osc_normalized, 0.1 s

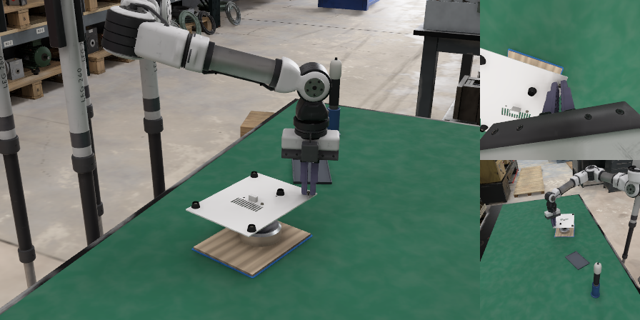R 750 -183 114, 0 0 -100, 94 34 0, 6. Base. Camera 1153 -1236 670, -43 81 -40, 88 47 -1

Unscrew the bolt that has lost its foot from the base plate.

[-0.006, 0.002, 0.000, 0.003, -0.011, 0.331, 1.00, 0.000, 0.000, 0.000]
